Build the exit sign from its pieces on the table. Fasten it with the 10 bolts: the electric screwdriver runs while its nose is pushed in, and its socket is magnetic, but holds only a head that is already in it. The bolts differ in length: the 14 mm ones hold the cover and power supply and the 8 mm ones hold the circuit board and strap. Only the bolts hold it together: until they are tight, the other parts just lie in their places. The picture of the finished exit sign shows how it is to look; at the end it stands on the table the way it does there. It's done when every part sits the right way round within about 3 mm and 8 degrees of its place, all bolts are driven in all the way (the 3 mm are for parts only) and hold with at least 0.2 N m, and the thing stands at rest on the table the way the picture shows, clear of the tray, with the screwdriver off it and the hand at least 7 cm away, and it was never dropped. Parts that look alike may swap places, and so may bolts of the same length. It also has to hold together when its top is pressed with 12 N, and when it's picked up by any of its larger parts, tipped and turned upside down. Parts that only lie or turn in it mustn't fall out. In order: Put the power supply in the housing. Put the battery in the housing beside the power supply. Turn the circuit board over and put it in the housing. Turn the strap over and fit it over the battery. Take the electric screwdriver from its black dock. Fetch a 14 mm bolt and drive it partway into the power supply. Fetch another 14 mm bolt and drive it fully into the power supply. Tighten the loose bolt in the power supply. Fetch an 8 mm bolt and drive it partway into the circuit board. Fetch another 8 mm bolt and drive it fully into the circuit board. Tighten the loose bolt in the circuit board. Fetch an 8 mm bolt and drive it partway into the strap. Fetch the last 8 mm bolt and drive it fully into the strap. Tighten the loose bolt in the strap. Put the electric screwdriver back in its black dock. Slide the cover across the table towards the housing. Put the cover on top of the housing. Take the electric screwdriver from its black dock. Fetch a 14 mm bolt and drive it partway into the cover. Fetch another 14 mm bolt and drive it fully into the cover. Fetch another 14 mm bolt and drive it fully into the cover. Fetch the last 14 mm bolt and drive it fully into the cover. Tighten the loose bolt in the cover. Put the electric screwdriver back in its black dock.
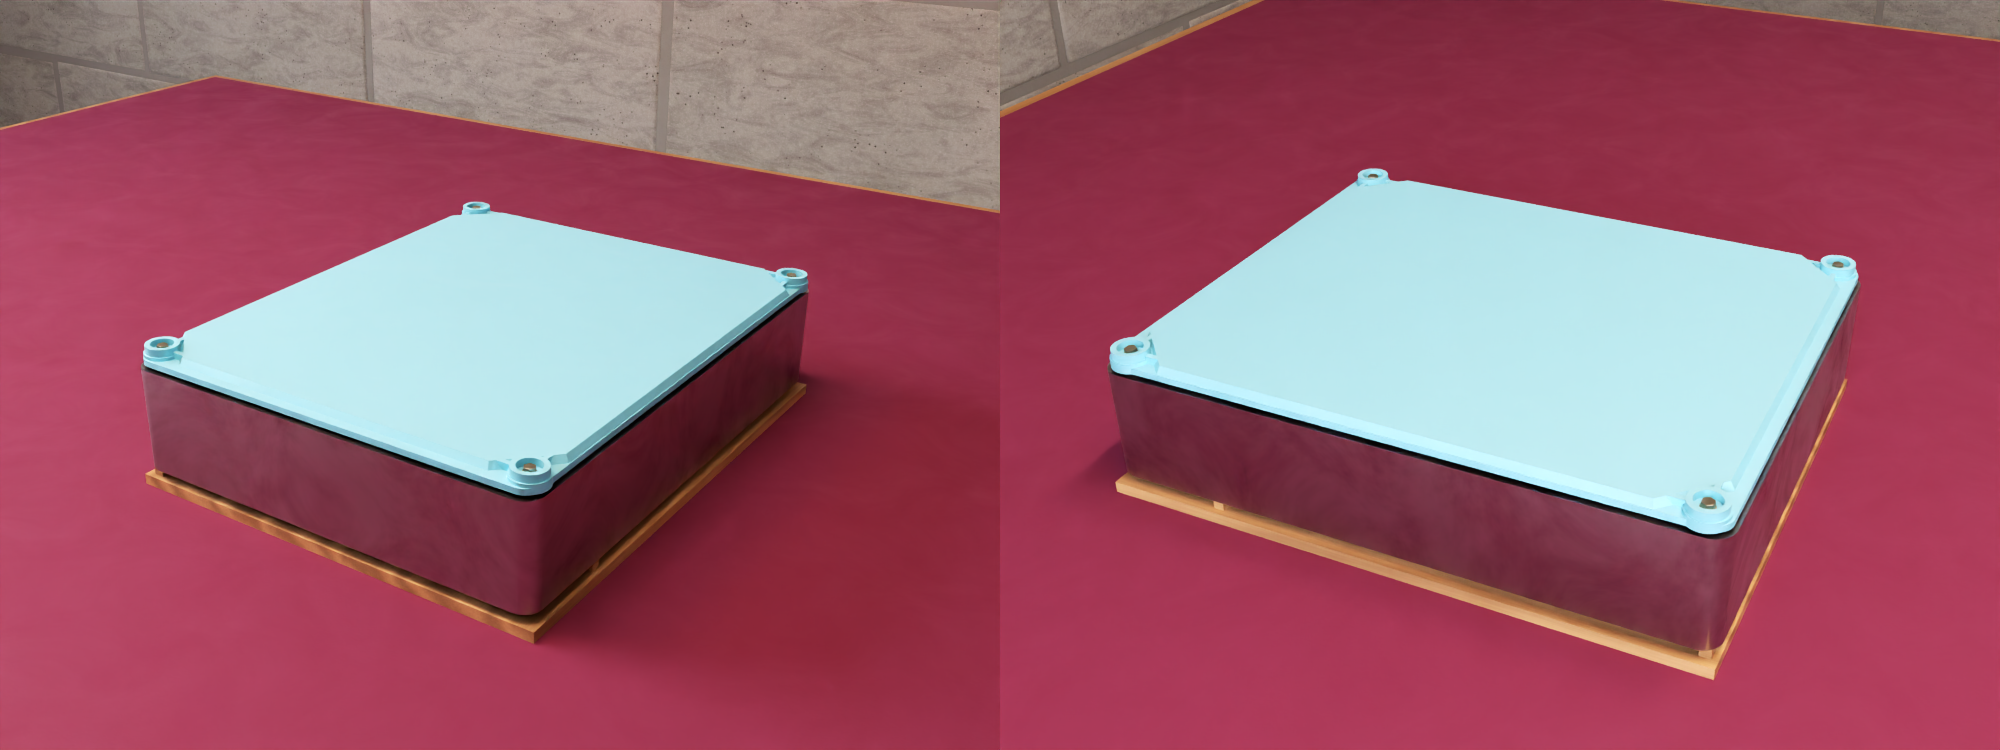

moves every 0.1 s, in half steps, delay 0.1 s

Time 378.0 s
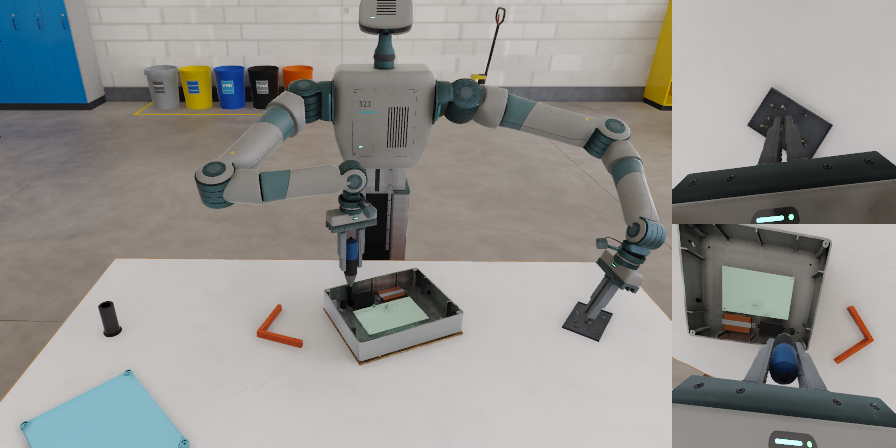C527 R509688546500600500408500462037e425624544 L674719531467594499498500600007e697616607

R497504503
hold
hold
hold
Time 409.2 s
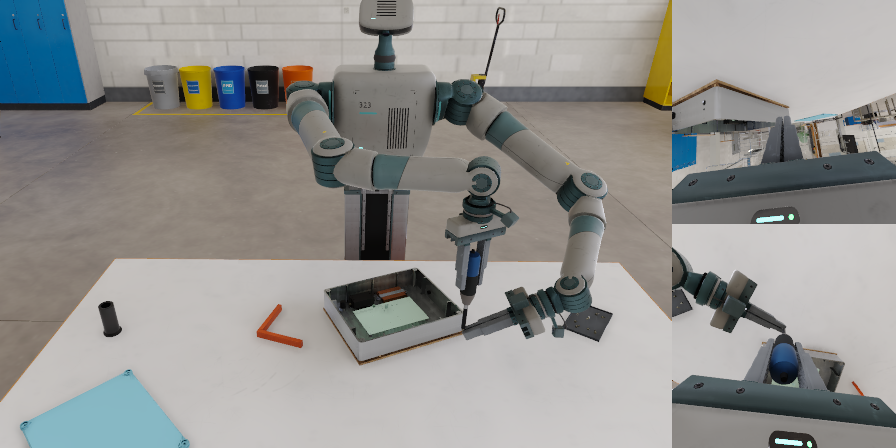C527 R576667493501600500408500460037e498604530 L577703492411546502497500400002e666640565

R501494501
R500494503
R500494506
R499496507
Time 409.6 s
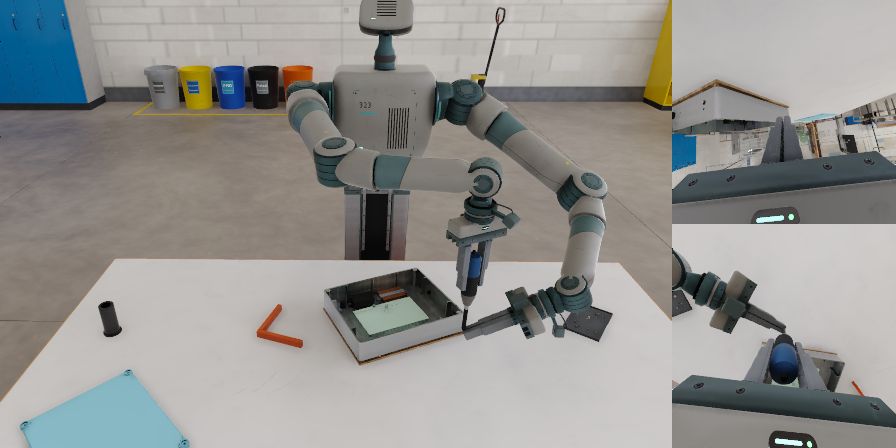C527 R576668493500600500408500460037e499604530 L577703492411546502498500400002e666640565

R497496506
R497496503
R496496501
hold
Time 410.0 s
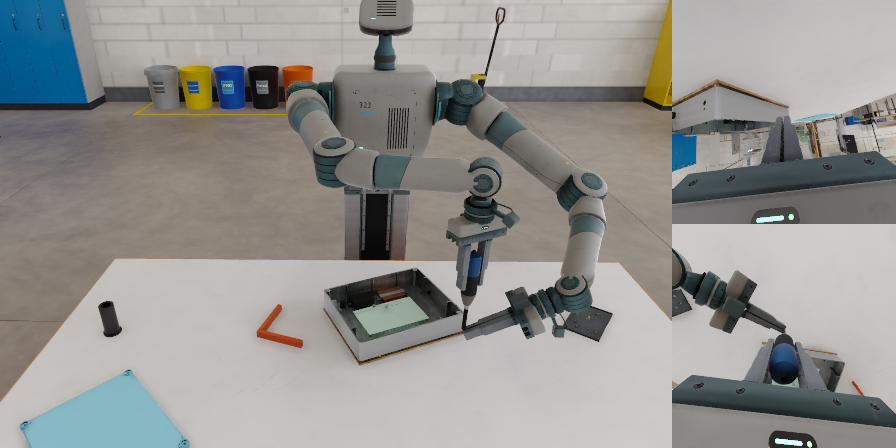C527 R576668493500600500408500460037e499604530 L577703492411546502497500400002e666640565

R497496503
hold
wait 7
L497498503500500500506
hold
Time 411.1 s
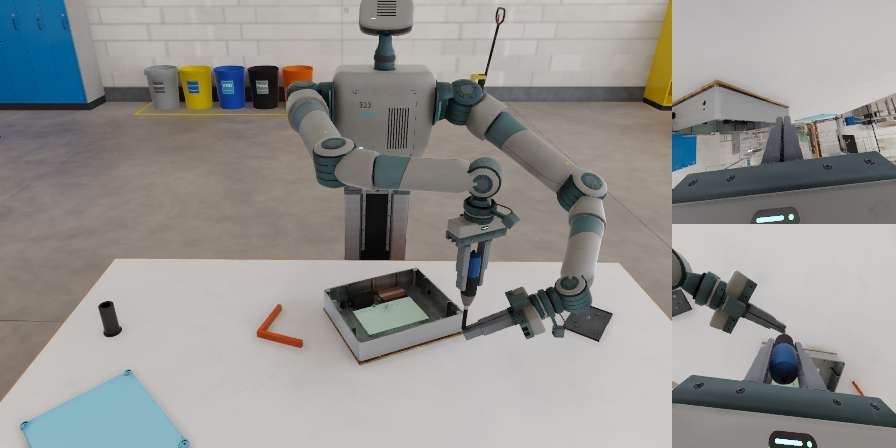C527 R576668493500600500408500460037e499604530 L577703492411546502497500400002e666640565

hold
hold
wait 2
R497492503
R500480503
